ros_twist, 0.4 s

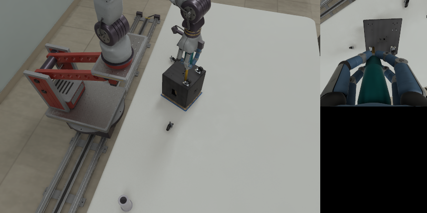R 697 -133 296, 0 1 -100, 40 92 1, 6, tips 19 -11 145, 18 11 145, -18 10 145, -18 -10 145. Base. Camera 773 -812 1001, -15 52 -84, 96 28 0

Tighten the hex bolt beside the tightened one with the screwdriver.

twist: {linear: {x: 0.000, y: 0.000, z: -0.009}, angular: {x: 0.00, y: 0.00, z: 0.00}}
gripper: {position: 0.000}
thumb: {thumb_x: 0.000, thumb_y: 0.000, thumb_z: 0.000}
index: {index_x: 0.000, index_y: 0.000, index_z: 0.000}
middle: {middle_x: 0.000, middle_y: 0.000, middle_z: 0.000}
ring: {ring_x: 0.000, ring_y: 0.000, ring_z: 0.000}
cmd_vel: {linear: {x: 0.000, y: 0.000}, angular: {z: 0.000}}
